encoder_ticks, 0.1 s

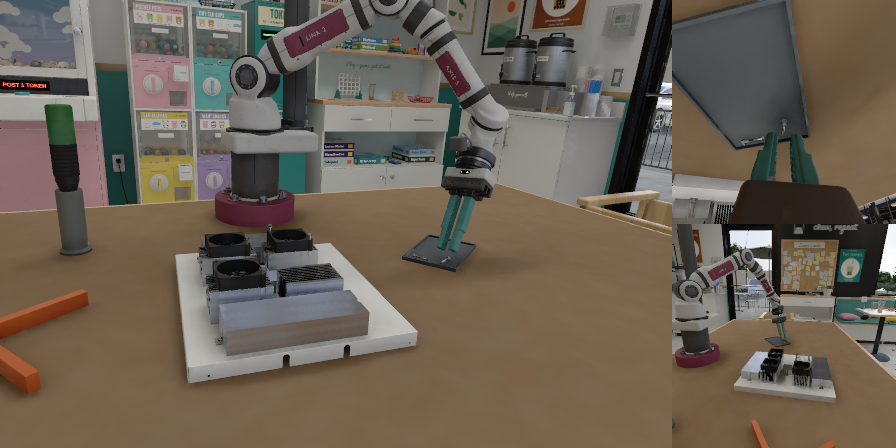R joints -50 54 88 -56 66 -49, 358 240 34, 28 -46 -84, 93 33 13, 12. Camera 949 -277 298, -85 43 -30, 43 90 5
1475,2664,3049,1414,2802,1494,12

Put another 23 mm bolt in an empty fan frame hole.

1444,2726,2956,1340,2962,1437,12
